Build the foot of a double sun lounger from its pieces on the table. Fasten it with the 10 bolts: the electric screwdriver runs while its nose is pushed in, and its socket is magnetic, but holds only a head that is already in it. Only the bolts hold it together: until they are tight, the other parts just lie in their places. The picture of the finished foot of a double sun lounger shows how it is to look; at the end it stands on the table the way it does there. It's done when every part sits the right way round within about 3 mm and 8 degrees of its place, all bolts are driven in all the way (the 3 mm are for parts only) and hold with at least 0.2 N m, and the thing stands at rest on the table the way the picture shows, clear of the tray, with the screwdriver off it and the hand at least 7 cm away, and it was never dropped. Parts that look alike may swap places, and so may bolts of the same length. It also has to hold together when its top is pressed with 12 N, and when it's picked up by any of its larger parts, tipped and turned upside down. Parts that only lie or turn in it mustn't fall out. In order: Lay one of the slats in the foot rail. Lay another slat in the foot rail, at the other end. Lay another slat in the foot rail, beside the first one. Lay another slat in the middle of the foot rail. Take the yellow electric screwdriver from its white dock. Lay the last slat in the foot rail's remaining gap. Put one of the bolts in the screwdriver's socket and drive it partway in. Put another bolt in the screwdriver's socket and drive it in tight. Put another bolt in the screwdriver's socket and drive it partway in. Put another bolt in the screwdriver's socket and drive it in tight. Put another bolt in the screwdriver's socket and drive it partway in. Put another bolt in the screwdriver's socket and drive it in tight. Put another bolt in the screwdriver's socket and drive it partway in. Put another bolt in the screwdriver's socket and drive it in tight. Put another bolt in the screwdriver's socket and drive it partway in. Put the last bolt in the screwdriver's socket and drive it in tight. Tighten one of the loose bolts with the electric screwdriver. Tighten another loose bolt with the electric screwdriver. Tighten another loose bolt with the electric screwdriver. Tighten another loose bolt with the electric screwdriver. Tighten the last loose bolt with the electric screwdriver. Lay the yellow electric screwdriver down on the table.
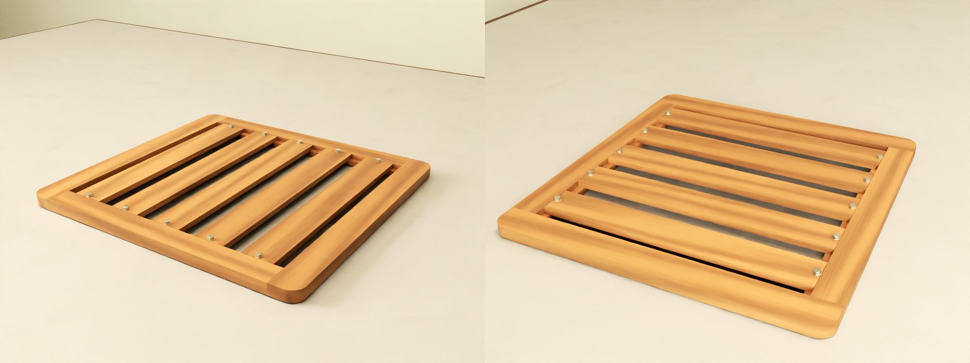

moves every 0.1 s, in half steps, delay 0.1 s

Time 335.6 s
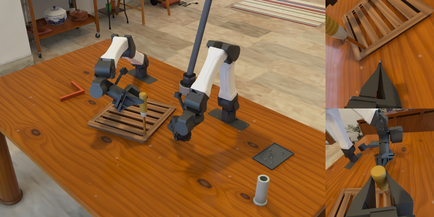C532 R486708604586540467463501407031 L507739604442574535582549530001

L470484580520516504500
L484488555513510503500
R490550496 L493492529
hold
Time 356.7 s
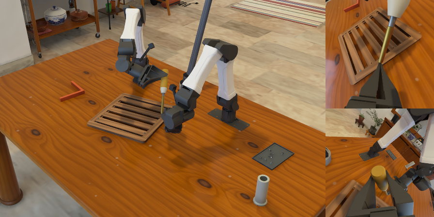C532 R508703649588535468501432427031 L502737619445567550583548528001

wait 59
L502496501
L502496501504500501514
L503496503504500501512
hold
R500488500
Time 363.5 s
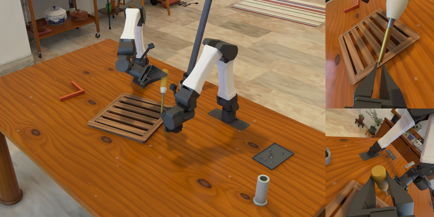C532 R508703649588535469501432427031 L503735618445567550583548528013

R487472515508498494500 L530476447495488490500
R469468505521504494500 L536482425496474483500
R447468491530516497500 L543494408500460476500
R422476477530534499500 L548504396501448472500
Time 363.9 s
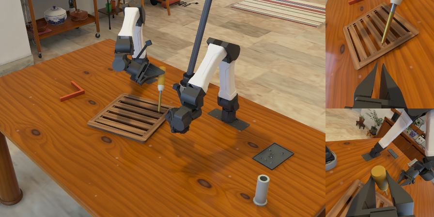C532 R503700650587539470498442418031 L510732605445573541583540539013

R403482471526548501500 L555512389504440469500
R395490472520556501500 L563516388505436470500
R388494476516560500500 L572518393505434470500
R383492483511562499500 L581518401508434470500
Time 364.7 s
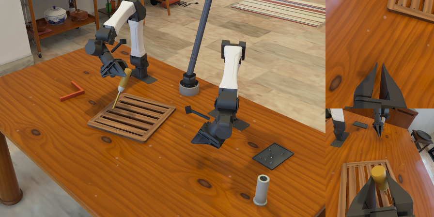C532 R461701644546554430438464431031 L538738568458591504535512593013

R448512502497526497500 L614514443508434475500
R475514502 L614510448508436478500
R490514499 L620508454508436478500
R500508497 L625504463507436480500
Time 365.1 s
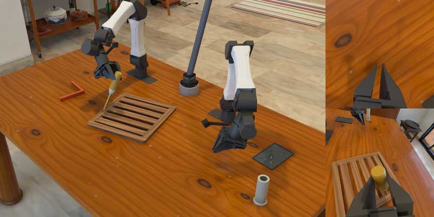C532 R454706645538555426429466438031 L560740557472596494496505600013

R503502497493498499500 L629502474508438478500
R501498496 L631500487509438481500
L629498495509438481500
R501490496 L629498501509438481500
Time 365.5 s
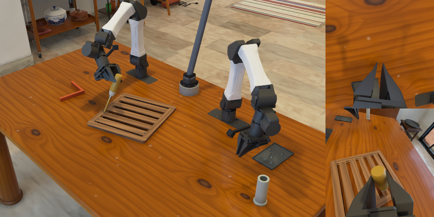C532 R454708646538555426429466438031 L581740554486599490462503592013

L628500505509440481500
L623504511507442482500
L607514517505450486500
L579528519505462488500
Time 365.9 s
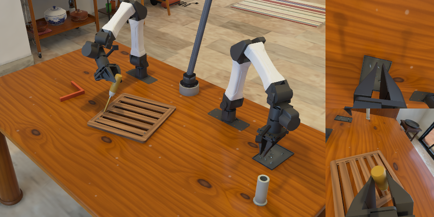C532 R454708645538555426429466438031 L606741555502600492428507570013

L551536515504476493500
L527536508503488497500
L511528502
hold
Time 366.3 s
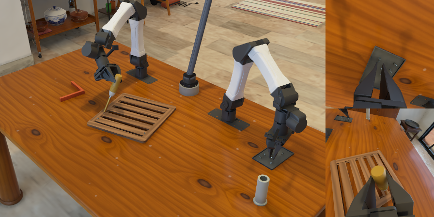C532 R454708645538555426429466438031 L613746557506600494422508562013

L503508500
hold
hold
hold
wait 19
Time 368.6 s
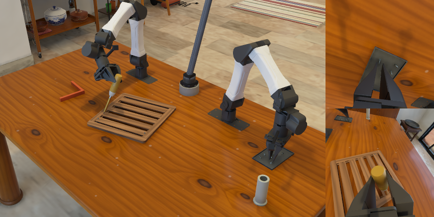C532 R454708645538555426429465438031 L613747557505600494422508562013

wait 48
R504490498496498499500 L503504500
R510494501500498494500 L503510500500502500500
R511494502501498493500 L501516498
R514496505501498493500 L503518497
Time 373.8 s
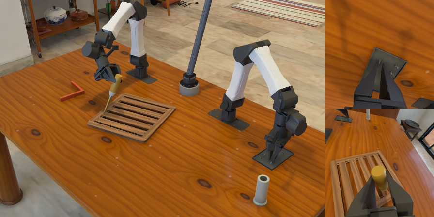C532 R455708645538555426429466438031 L613749557505600494422508563013

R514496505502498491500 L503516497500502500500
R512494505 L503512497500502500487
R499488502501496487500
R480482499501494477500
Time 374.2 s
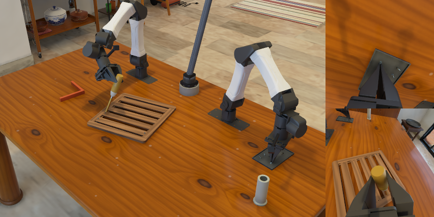C532 R455708646540555427429468437031 L614750556506600494423508563001

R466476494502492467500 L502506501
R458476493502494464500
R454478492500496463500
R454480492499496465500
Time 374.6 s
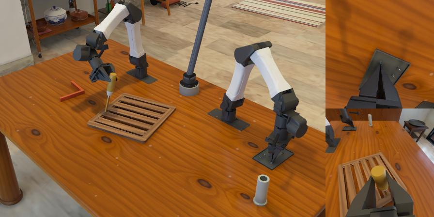C532 R447706645551550430426483435031 L614750556505600494423508563001

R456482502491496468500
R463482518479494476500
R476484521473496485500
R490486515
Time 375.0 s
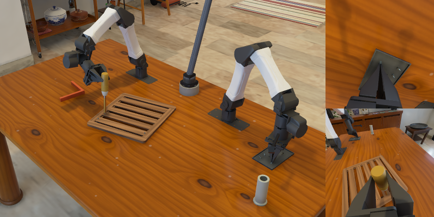C532 R440706647559538428425490434031 L614750556505600494423508563001

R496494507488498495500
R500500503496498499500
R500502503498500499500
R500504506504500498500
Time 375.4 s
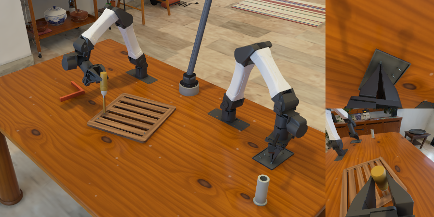C532 R439706648559536427425489434031 L614750556505600494423508563001

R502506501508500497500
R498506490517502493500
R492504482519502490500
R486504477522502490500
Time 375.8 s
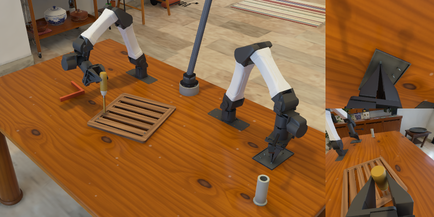C532 R439706646560538429425494434031 L614750556505600494423508563001

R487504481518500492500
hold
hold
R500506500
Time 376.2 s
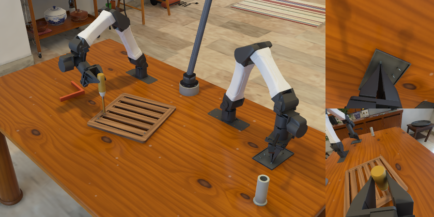C532 R437706644561540432425500434031 L614750556505600494423508563001

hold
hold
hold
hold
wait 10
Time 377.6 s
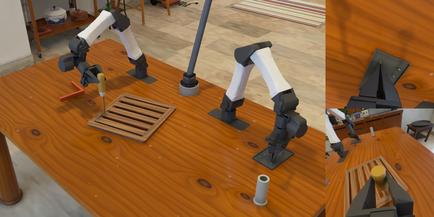C532 R437706644561540432425500433031 L614750556505600494423508563001

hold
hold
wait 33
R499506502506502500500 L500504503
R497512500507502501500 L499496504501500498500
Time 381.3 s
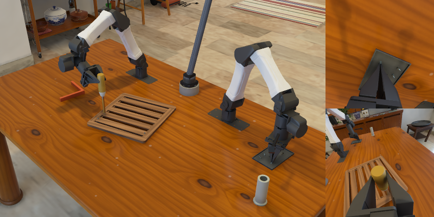C532 R437706644561540431425500434031 L614750556505600494423508563001

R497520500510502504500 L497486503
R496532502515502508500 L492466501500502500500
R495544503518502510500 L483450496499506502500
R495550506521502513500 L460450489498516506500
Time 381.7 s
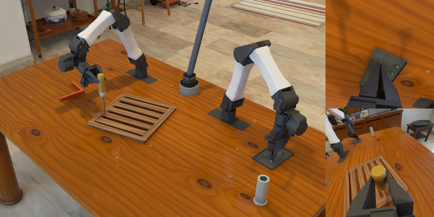C532 R437707643561541432425501434031 L612747556505600494423508564001

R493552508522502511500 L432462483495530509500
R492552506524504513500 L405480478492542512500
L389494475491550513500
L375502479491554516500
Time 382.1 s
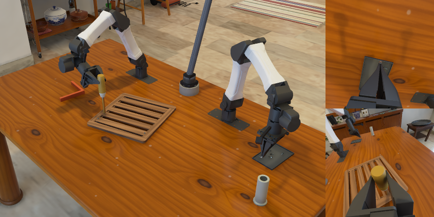C532 R437708643561541432425501434031 L596741552496599490440506580001

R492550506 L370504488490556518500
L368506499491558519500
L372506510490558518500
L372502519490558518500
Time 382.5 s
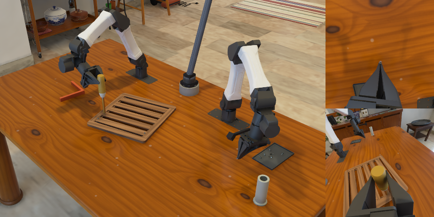C532 R437708643561541432425501434031 L572742552481597488473506596001

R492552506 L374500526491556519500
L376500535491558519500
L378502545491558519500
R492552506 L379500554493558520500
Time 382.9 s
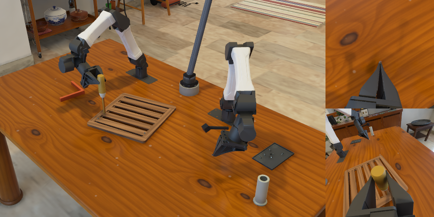C532 R437708643561541432425501434031 L549742558466594493508510599001

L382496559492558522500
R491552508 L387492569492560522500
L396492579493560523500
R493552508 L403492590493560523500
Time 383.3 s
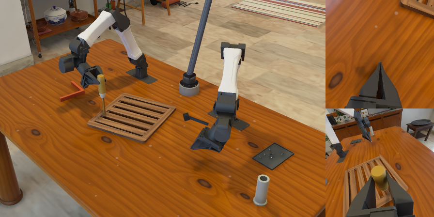C532 R437708643560541432425501434031 L528741571453588504542518589001

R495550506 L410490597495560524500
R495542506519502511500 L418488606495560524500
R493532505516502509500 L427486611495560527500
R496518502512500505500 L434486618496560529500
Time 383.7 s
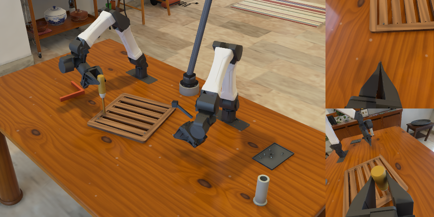C532 R437708643561541432425501434031 L512739590445580522569529566001

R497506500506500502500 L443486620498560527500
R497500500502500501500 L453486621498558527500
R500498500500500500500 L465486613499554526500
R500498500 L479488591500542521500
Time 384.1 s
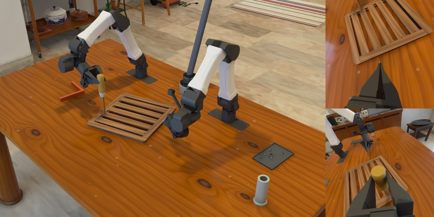C532 R437707643561540432425501434031 L503737612444571542582543538001

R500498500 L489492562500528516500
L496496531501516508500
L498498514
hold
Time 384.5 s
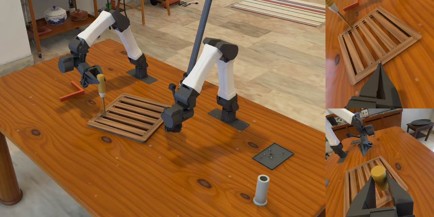C532 R437707643561540432425501434031 L502736620445568549584548527001

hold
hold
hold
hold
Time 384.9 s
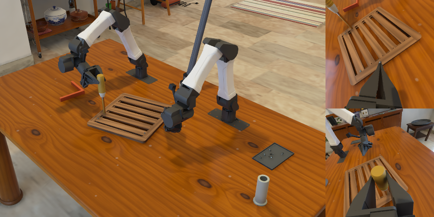C532 R437707643561540432425501434031 L502736620445568549584548527001

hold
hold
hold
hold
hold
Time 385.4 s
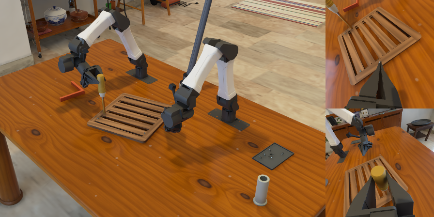C532 R437707643561540432425501434031 L502736620445568549584548527001

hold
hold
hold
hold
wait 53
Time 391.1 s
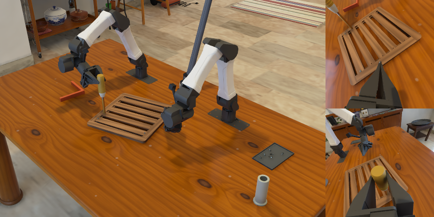C532 R437707643561540432425501434031 L502736620445568549584548527001

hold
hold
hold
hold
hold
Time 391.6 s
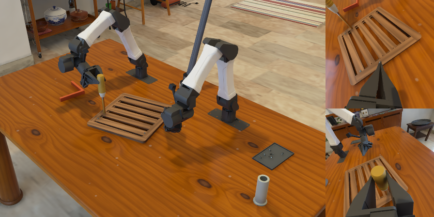C532 R437707643561540432425501434031 L502736620445568549584548527001

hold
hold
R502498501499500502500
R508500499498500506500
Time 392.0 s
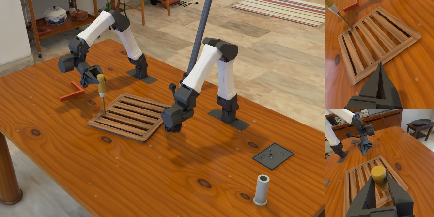C532 R437707643561540432425501434031 L502736620445568549584548527001

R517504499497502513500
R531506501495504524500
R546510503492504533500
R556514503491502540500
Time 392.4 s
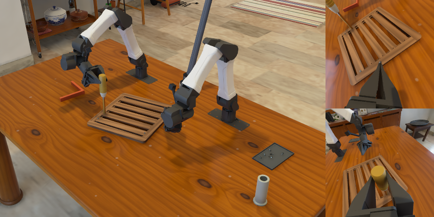C532 R441707643556544430424493435031 L502736620445568549584548527001

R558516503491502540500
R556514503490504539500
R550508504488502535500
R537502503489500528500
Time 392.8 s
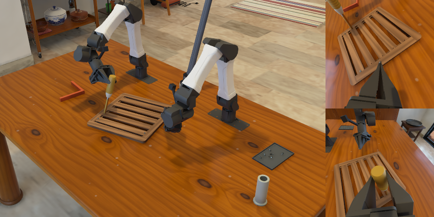C532 R450709644544552427426475438031 L502736620445568549584548527001

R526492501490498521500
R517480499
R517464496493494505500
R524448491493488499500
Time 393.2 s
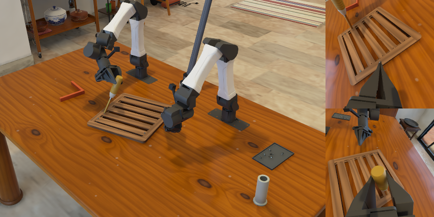C532 R455709645536556425429464439031 L502736620445568549584548527001

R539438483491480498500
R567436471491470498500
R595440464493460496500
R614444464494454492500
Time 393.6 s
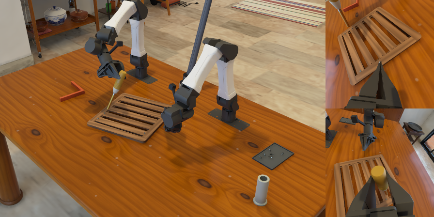C532 R464701642545555430437464431031 L502736620445568549584548527001

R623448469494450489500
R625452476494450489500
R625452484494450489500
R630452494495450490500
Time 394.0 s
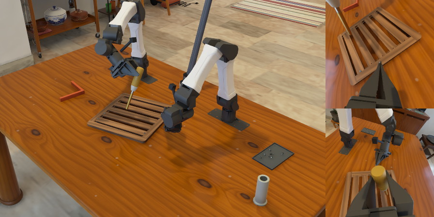C532 R482694636563553443455466418031 L502736620445568549584548527001

R632454504496452489500
R621462507495456488500
R600472505495464488500
R565488496495474490500
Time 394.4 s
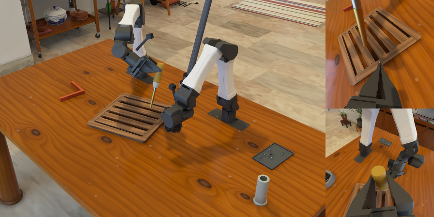C532 R507688636580550466481467408031 L502736620445568549584548527001

R535500491494486492500
R515506489
R507504492495496493500
hold
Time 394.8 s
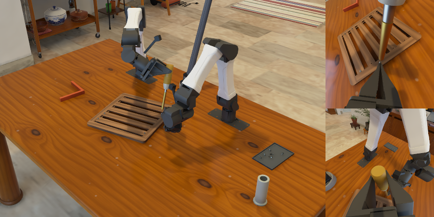C532 R513691634582548471487467407031 L502736620445568549584548527001

hold
R503488500
hold
hold
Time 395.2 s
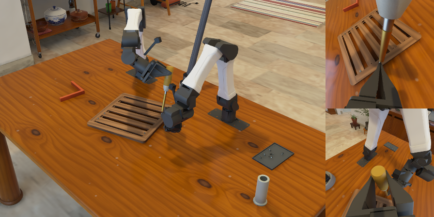C532 R513692633582549471487467406031 L502736620445568549584548527001

hold
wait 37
R503488497
R501492493494498495500
R501494490493498496500 L502498501
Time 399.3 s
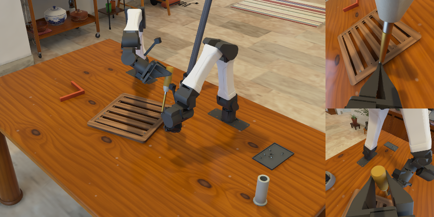C532 R513692633582549471486468406031 L502736620445568549584548527001

R501496487 L502498501503500503500
R499498489494500498500 L502496504
R498496493 L502492507506500502500
R497500497494500500500 L502490507
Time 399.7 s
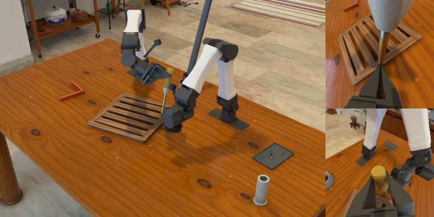C532 R513693632582549471486468406031 L502736620445567549583548527001

R497504500497500503500 L501488508507502504500
R496508502500502503500 L499488507
R495510503502502501500 L499486507509502505500
R490518521493498502500 L498486509509500505500
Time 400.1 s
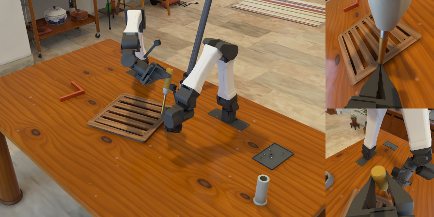C532 R512694632582548471486467407031 L502736619445567549583548527001

R486524543477490502500
R481532558465484501500 L499484510
R480538559459482501500
R480538557458484503500 L501484511510502504500
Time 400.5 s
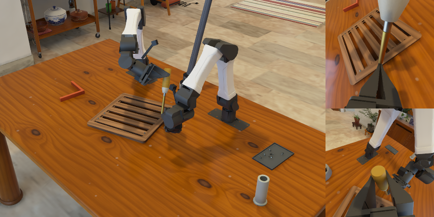C532 R510698641586541470495448415031 L502737619445567549583548527001

R482536551458486503500 L501486511
R487526534469490502500
R491514516483496501500
hold
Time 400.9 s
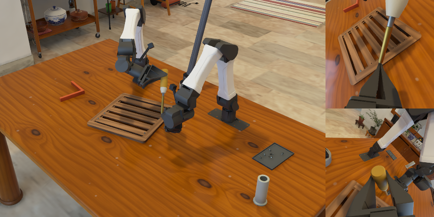C532 R508703649589535469501431427031 L502736620445567550583549527001

R497502497
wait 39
R497502495497502503500 L501486511
R496504489495504506500 L503480518516502503500
R492510482494506510500 L503472524522502506500
R487522475491510516500 L505462534529502507500
R484530470493512520500 L506454539533504508500
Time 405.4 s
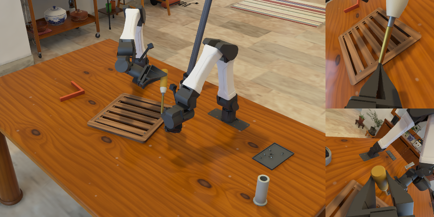C532 R508703649588535468502431428031 L502736620444566551583549528001

L507456538
R487522475493510518500 L508462531527504505500
R492510485494506510500 L507478519517502502500
R497500492495502503500 L505492510507500501500
